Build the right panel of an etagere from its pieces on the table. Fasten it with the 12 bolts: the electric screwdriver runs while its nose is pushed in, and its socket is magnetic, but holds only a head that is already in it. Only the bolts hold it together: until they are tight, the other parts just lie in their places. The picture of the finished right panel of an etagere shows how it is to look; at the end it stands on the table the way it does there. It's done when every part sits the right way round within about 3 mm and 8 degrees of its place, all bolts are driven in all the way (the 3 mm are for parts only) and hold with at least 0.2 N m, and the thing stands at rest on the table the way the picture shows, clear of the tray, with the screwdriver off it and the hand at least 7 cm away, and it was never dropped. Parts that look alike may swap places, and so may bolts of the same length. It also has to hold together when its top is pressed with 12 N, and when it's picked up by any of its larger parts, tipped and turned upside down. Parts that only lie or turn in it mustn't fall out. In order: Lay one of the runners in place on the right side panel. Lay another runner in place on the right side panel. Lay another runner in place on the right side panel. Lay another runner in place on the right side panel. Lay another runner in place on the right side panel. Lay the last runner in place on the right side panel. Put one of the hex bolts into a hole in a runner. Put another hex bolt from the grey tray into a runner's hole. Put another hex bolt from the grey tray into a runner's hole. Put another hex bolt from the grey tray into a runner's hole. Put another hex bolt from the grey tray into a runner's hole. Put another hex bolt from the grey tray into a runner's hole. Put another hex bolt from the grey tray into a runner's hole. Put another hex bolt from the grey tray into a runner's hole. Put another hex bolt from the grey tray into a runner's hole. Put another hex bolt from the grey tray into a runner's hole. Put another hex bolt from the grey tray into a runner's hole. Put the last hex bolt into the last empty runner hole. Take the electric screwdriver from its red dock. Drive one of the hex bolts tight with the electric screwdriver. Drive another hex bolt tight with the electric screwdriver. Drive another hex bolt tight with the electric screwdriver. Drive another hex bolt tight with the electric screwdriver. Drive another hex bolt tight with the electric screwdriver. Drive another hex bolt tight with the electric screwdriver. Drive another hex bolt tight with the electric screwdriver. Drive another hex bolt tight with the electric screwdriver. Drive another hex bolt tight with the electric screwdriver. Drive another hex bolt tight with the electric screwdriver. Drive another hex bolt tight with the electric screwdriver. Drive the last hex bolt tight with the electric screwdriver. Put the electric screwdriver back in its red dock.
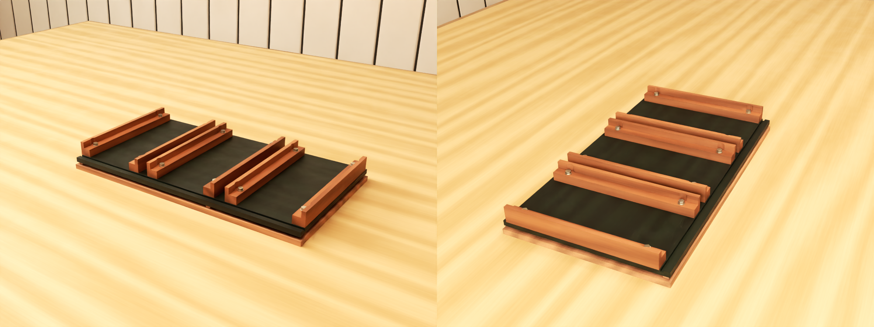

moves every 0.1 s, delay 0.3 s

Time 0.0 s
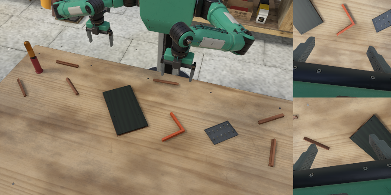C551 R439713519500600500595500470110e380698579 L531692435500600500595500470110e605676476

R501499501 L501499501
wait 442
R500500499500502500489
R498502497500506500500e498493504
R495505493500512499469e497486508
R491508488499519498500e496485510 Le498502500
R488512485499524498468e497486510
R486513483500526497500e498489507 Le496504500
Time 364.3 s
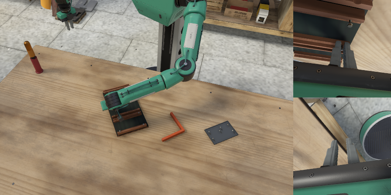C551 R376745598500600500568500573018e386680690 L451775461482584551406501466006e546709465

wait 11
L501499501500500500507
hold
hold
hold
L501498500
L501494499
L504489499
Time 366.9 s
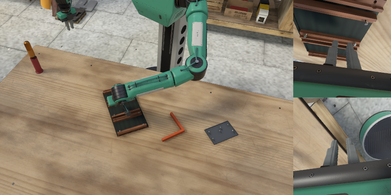C551 R376745598500600500568500573018e386681690 L461767458485589543406501466018e560701460

L552495490487500494505
L553495489487499494500
L554497488487499494497
L553499487487500494500
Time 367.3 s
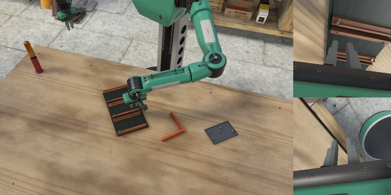C551 R376745598500600500568500573018e386681690 L486764452494597522407502465018e579694459

L554500488486500494500
L553500489487499494500
L554500489487499494500e535488514
L554500490486500494500
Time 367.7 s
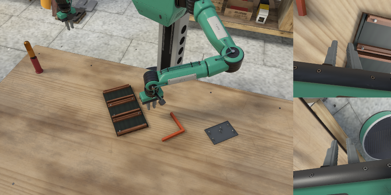C551 R376745598500600500568500573018e386681690 L509763447502600502407503463020e597689463

L554499490486500494500
L554500489486499494500
L553501488486499494500
L553503488486500494500
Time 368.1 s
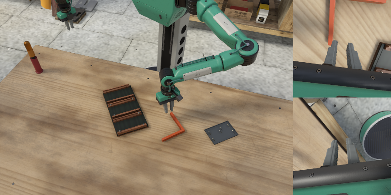C551 R376745598500600500568500573018e386681690 L529763442510598484408503462020e614684469

L553503489486500495500
L553504489487499495500
L552505490487499494500
L550506491486500495500
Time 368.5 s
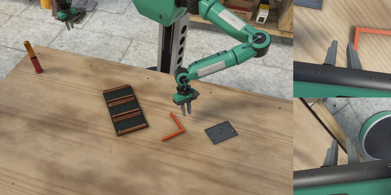C551 R376745598500600500568500573018e386681690 L552763437518592464408503461020e629680478

L551505491486500495500
L550505491487500495500
L546508491488500495500
L536510493491499496500
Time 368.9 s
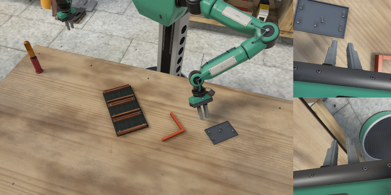C551 R376745598500600500568500573018e386681690 L577766432526579444408501460020e639675488

L522511496494499498500
L511509498497500499500
hold
hold
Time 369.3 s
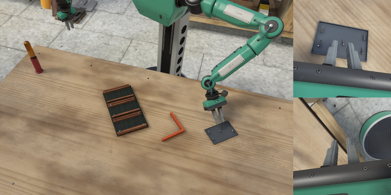C551 R376745598500600500568500573018e386681690 L595769428530568433409501459020e644672493

hold
hold
hold
hold
hold
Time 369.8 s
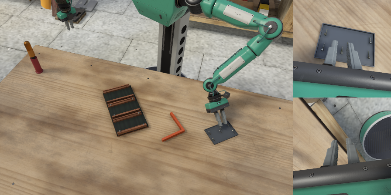C551 R376745598500600500568500573018e386681690 L599772427532565430409500459020e643673492

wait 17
L500501500499500500496
L500505500
L499509501
L498513501
L497514501
L498510500
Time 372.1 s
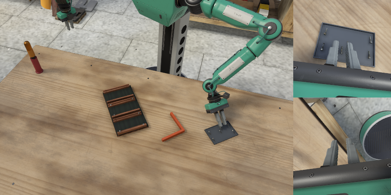C551 R376745598500600500568500573018e386681690 L599773427532564430409500459016e643673492

L500506501
L501502501500500500503
hold
L500500501500500500496
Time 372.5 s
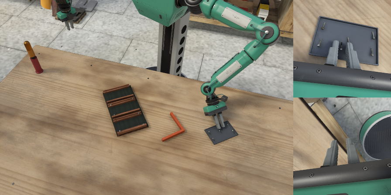C551 R376745598500600500568500573018e386681690 L598779427532564430409500459016e640676489

hold
hold
L501500501501500500496
hold
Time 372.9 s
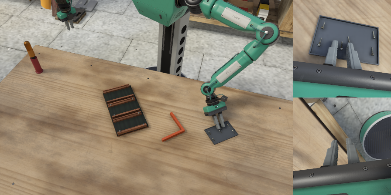C551 R376745598500600500568500573018e386681690 L598779427532564430409500459019e640677489

L501500500500500500497
hold
L501500501500500500497
hold
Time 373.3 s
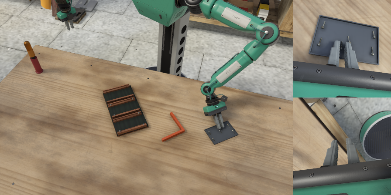C551 R376745598500600500568500573018e386681690 L598779427532564430409500459007e640676489

hold
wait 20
L501497500
L500492501
L494486504502500501500
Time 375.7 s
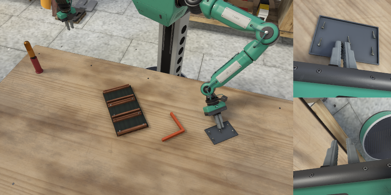C551 R376745598500600500568500573018e386681690 L598779427532564430409500459006e640676489

L486482509504500502500
L475482514507500503500
L465486520511500504500
L459489523513500505500
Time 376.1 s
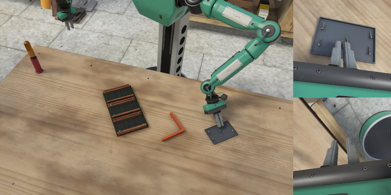C551 R376745598500600500568500573018e386681690 L597776427531565431409500459006e641675490

L457490524513500505500
L456490524513500505500
L456490525514501505500
L456491524514501506500e483506484
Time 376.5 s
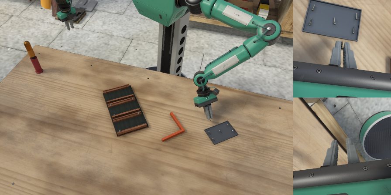C551 R376745598500600500568500573018e386681690 L580769436527578443409501459006e641675489

L455492524514500506500
L454494524514500506500
L454497524514501506500e474509479
L455497524514501506500
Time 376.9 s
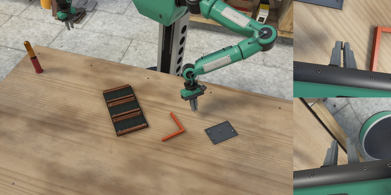C551 R376745598500600500568500573018e386681690 L561765447519590460408502461006e635678484

L456496525514500506500
L456497527514500506500
L455497527514501506500
L454497527514501506500
